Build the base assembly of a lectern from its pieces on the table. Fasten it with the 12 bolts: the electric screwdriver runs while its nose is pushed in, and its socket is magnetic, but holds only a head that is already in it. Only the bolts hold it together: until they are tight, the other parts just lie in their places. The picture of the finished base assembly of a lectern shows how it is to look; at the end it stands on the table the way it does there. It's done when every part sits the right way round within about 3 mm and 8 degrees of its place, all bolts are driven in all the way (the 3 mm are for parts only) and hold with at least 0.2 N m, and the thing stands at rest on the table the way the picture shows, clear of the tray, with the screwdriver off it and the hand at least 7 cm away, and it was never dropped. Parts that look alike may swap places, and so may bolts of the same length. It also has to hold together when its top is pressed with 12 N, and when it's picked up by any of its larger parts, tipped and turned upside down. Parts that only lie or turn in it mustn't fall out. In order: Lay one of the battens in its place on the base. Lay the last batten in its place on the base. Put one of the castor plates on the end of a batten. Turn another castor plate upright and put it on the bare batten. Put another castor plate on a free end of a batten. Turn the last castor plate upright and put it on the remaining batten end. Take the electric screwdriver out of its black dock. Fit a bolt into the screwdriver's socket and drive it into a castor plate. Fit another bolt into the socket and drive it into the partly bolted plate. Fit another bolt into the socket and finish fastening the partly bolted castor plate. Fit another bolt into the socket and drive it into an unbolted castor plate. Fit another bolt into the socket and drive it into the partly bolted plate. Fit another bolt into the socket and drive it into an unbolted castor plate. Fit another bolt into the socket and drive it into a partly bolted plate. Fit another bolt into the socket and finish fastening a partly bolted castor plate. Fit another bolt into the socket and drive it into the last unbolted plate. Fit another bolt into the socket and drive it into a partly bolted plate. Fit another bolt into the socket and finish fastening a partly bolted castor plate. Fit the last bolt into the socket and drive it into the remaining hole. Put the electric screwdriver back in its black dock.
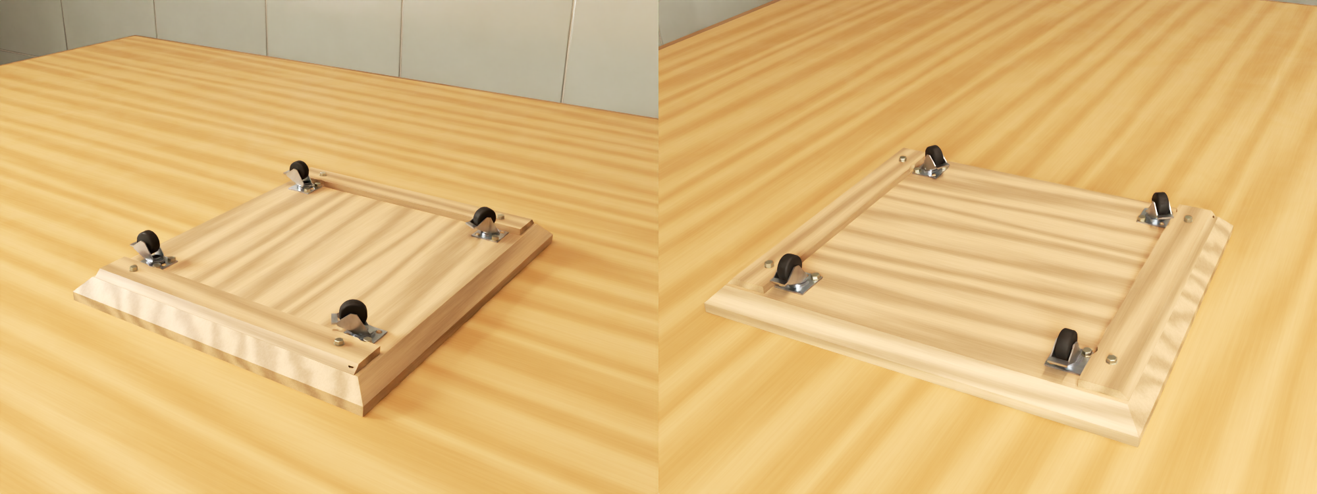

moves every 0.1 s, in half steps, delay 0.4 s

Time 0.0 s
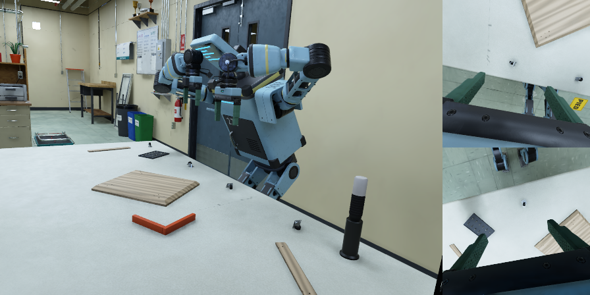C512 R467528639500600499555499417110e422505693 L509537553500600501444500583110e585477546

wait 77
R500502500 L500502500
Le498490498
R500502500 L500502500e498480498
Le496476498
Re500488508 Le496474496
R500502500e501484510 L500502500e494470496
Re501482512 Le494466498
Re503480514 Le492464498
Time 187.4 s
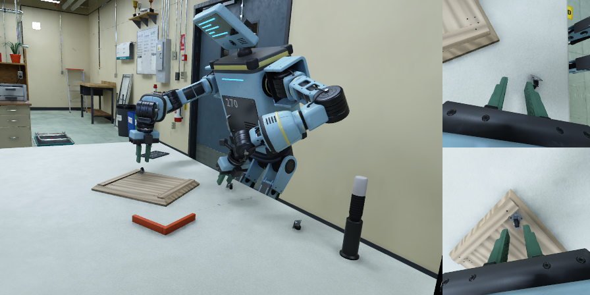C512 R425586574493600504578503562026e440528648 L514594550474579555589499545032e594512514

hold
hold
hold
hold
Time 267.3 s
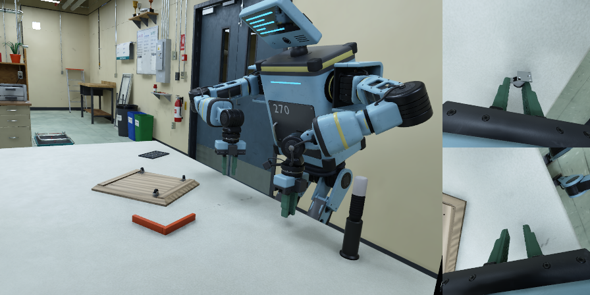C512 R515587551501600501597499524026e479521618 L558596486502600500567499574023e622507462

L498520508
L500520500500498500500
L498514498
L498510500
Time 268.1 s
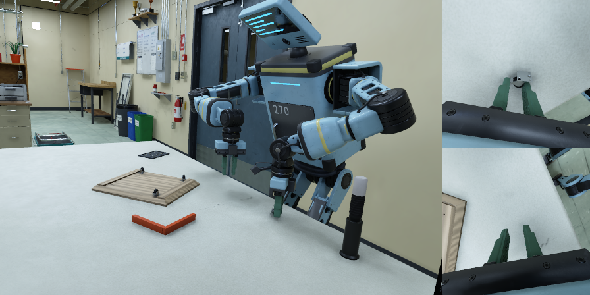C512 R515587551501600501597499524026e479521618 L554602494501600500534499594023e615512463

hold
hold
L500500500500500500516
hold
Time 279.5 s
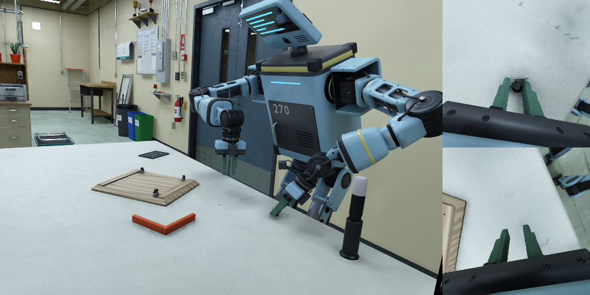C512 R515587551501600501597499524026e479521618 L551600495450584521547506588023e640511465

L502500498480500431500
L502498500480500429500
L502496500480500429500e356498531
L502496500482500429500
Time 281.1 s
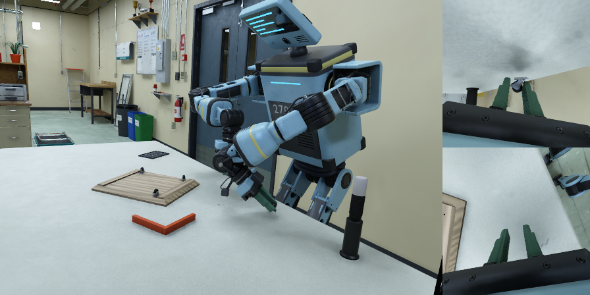C512 R515587551501600501597499524026e479521618 L551595495575564487535478591023e570517482

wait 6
L500502500
L500504500
L500510500
L502514500
L500514500
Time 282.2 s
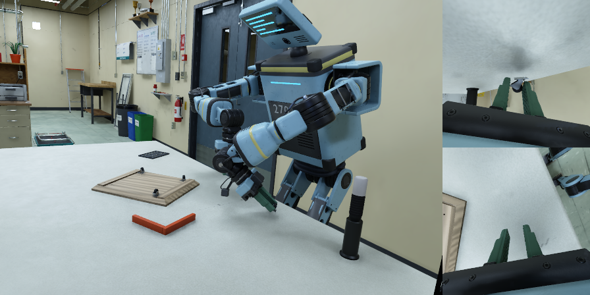C512 R515587551501600501597499524026e479521618 L551596495576564487534478591023e570517482

L500510500
L500506500
L500502500500500500516
hold
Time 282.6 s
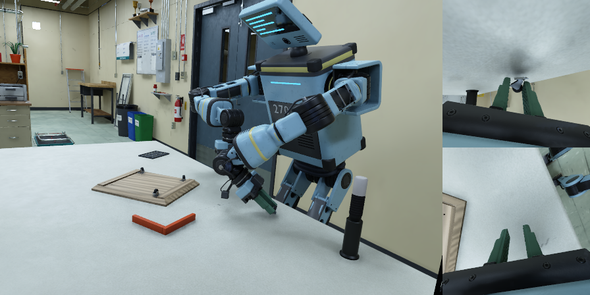C512 R515587551501600501597499524026e479521618 L551598495576564487534478591023e570519483

hold
hold
hold
L498496500
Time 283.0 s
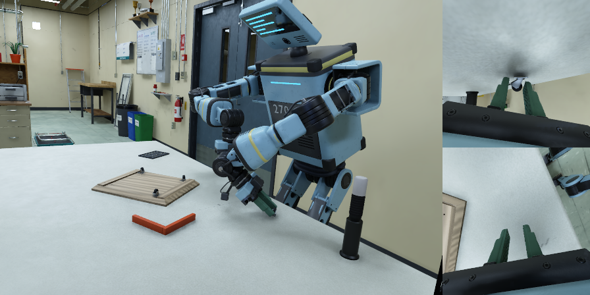C512 R515587551501600501597499524026e479521618 L551599495576564487534478591039e570519483

L494490500e492490502
L488484503500496502500
L486478505500490504493
L486476507501480510500
L490480509499466516500
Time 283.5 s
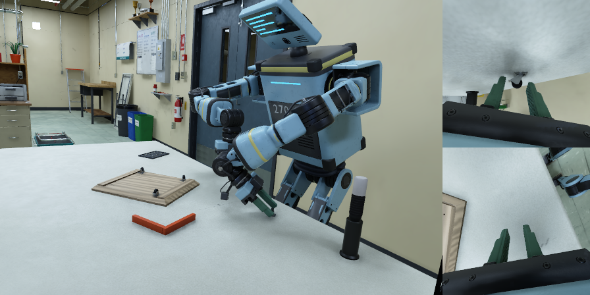C512 R515587551501600501597499524026e479521618 L551598495576564487534478591039e569518483

L496488508497452524500
L500496506496442530500e565480450
L502500506494436532500
L502500506490434531500
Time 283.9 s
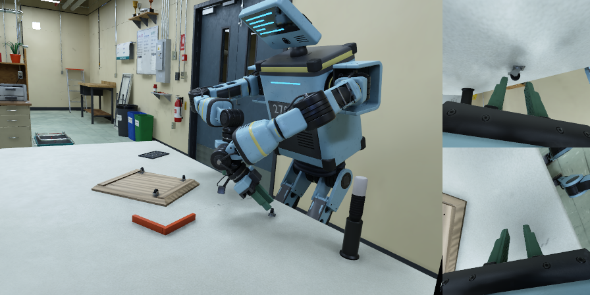C512 R515587551501600501597499524026e479521618 L548593497572570498522480596032e572515480

L500500504486432529500
L500500500484432529500e580480467
L500500498479434525500
L500498496475434522500
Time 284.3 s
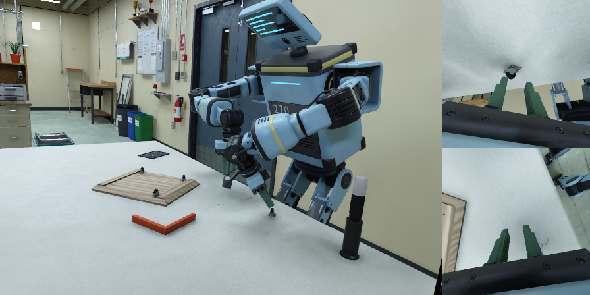C512 R515587551501600501597499524026e479521618 L548593498549585522480487597032e588511470

L504500494473432520500
L504500492471432516500
L506498492471438512500
L506498492474446508500
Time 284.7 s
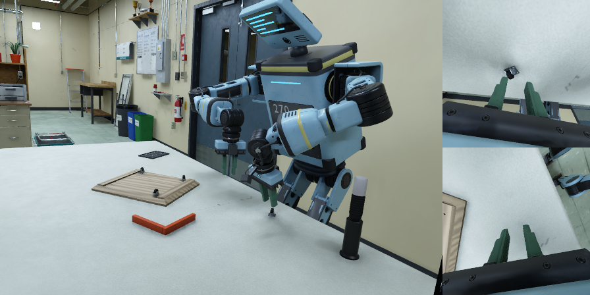C512 R515587551501600501597499524026e479521618 L548593498519595524437493577032e604507464

L504498494480458505500e504494498
L504500496486470503500
L502500498492484500500
hold
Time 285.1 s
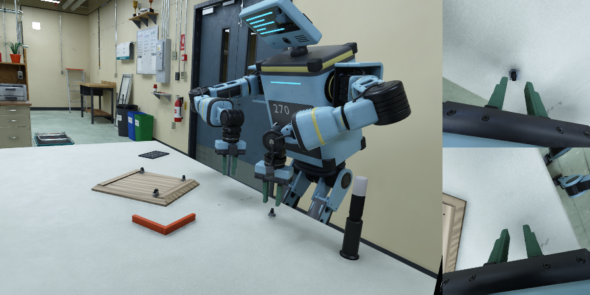C512 R515587551501600501597499524026e479521618 L549593496502600507409499542032e612506463

hold
L500500500500500500500
hold
hold
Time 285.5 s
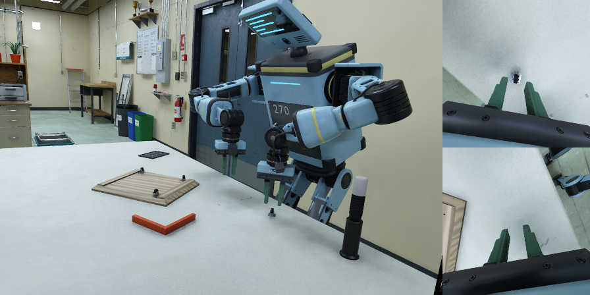C512 R515587551501600501597499524026e479521618 L550593495500600500404500528032e611505462

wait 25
L500502500500500500494
L500504500500498500500
L500510500
L500516498500496500500
L500522498
L500522498500498500500
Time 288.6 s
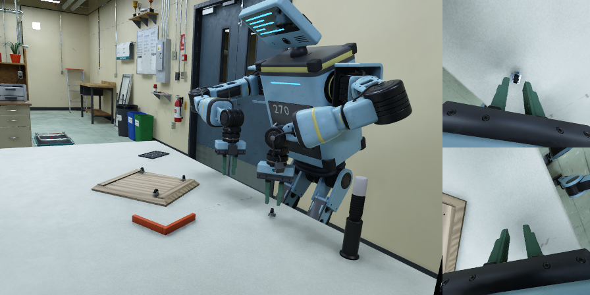C512 R515587551501600501597499524026e479521618 L550593495500600500404500528026e611506462

L500520500500498500500
L500518500
L500516500
L500512500
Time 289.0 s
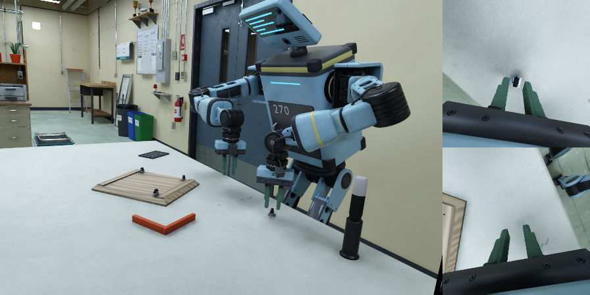C512 R515587551501600501597499524026e479521618 L549597495500600500403500526026e610508463

L500508500
L502504500
hold
hold
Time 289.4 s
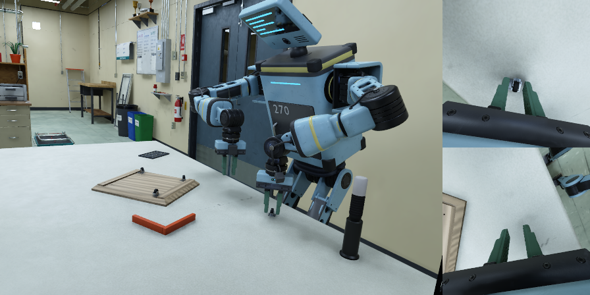C512 R515587551501600501597499524026e479521618 L549601495500600500403500525026e610510463

L500500500500500500474
hold
hold
hold
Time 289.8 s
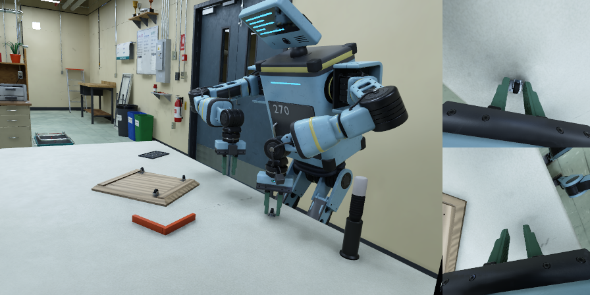C512 R515587551501600501597499524026e479521618 L550601495500600500403500525026e610510463

hold
hold
hold
hold
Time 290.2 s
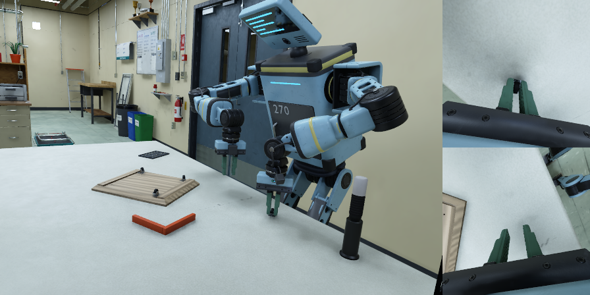C512 R515587551501600501597499524026e479521618 L550601495500600500403500525011e610510463

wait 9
L500496500
L498490500
L492482498
L484474493e490482499
L467470486500502500500
L451472481
L434476474500502500500
L424482468500504500500
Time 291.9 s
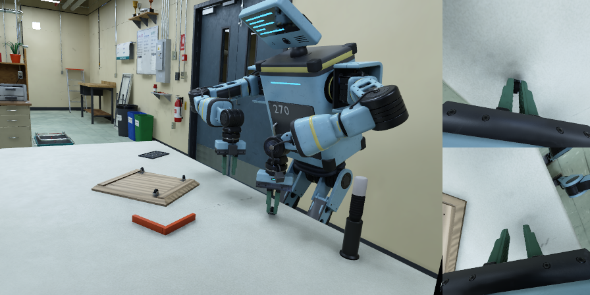C512 R515587551501600501597499524026e479521618 L549598495500600500403500525011e609508463

L418484465498506500500e441494518
L414486463498506500500
L412484463
L416486465500504500500
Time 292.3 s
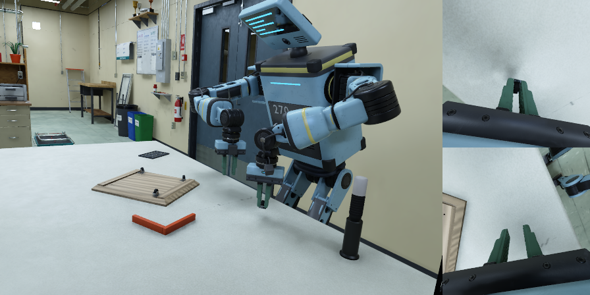C512 R515587551501600501597499524026e479521618 L537593490500600500404500527011e601506464

L414482463e434500532
L416484463498504500500
L420486465498506500500
L430488468
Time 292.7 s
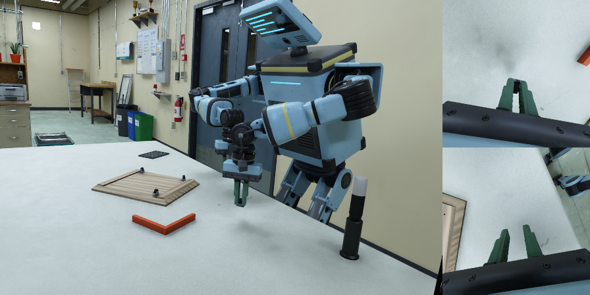C512 R515587551501600501597499524026e479521618 L518589482501600500405501530011e587506470

L446492475498502502500
L465494484498502502500
L479496491
hold
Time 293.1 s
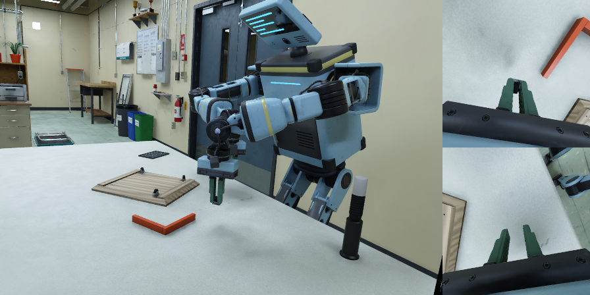C512 R515587551501600501597499524026e479521618 L500586474501600500406501534011e572508479

hold
hold
L500500498
hold
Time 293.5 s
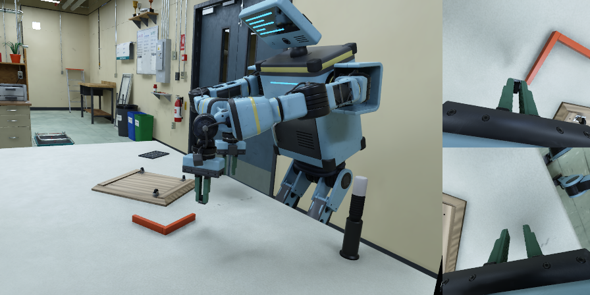C512 R515587551501600501597499524026e479521618 L493585471500600500406500535011e567509483

hold
hold
hold
B501497500
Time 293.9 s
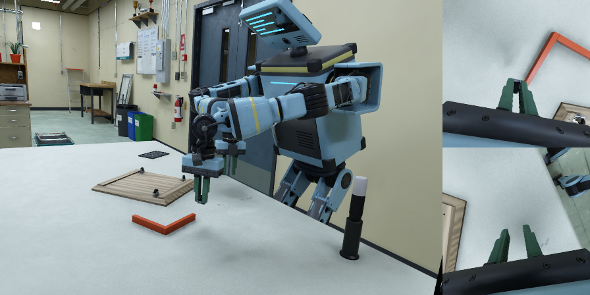C512 R515587551501600501597499524026e479521618 L493585471500600499406500535011e567509483

B503494500
B505490500
B506487500
B507483500
B508480500
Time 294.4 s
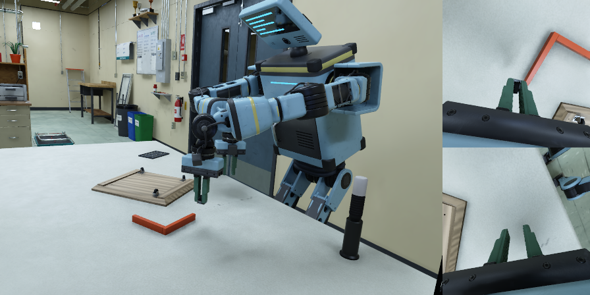C512 R514587551501600501597499524026e478521619 L492585471500600499406500535011e566509484

B510478500
B511475500
B512473500
B513470500
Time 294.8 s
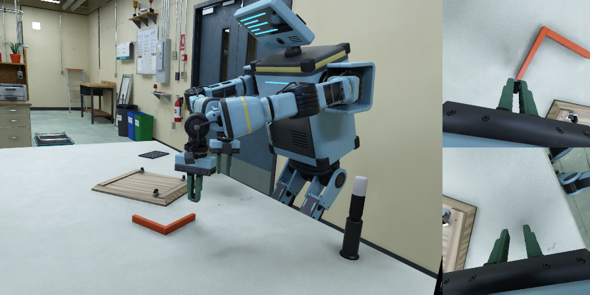C512 R507587556501600501597499524026e471521623 L486585476500600499406500535011e559509488

B514468500
B515466501
B515465501
B516463500
